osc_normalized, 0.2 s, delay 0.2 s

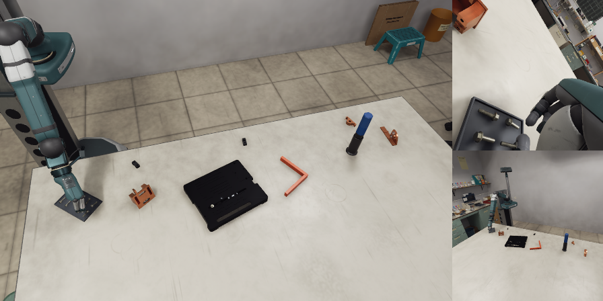R 328 -611 32, -10 -17 -98, 58 -81 8, 7, tips 18 31 107, 18 63 108, 6 44 74. Base. Camera 842 -1206 1047, 1 65 -76, 100 -1 0

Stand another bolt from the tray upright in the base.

[-0.007, -0.006, 0.000, 0.001, -0.004, 0.005, 0.85, 0.000, 0.000, 0.000, 0.000, 0.000, 0.000, 0.000, 0.000, 0.000, 0.000, 0.000, 0.000]
